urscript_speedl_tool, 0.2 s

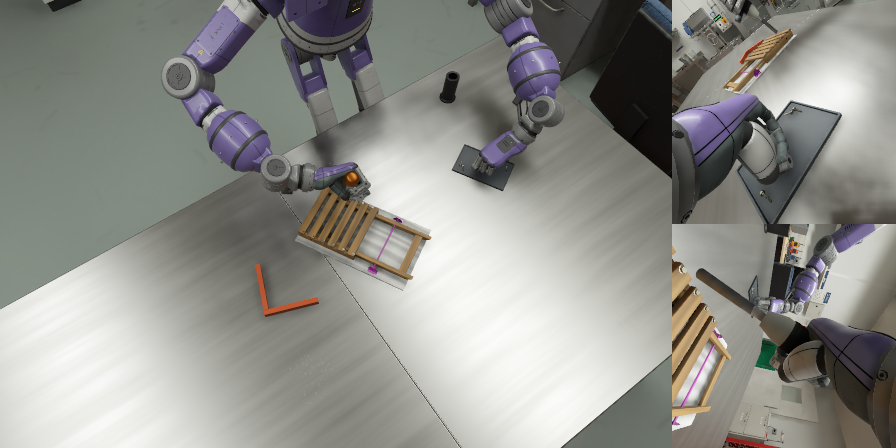R 47 943 534, 71 36 -60, 68 -15 72, 0, tips 35 65 102, 20 37 70, 6 35 69, -9 32 64. L 376 1103 724, -8 100 0, 86 7 51, 0, tips 18 -41 105, 19 -54 106, 7 -45 63, -10 -43 56. Base. Camera 1100, -3 89 45, 100 3 0

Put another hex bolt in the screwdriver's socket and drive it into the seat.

speedl(in_tool([0.000, 0.000, 0.000, 0.00, 0.00, 0.00]), a=5) # right
rq_move(255) # right
set_thumb([0.000, 0.000, 0.000]) # right
set_index([0.000, 0.000, 0.000]) # right
set_middle([0.000, 0.000, 0.000]) # right
set_ring([0.000, 0.000, 0.000]) # right
speedl(in_tool([0.000, 0.000, 0.000, 0.00, 0.00, 0.00]), a=5) # left
rq_move(255) # left
set_thumb([0.001, 0.012, 0.008]) # left
set_index([-0.003, -0.015, 0.011]) # left
set_middle([0.000, 0.000, 0.000]) # left
set_ring([0.000, 0.000, 0.000]) # left
set_base([0.000, 0.000, 0.00])
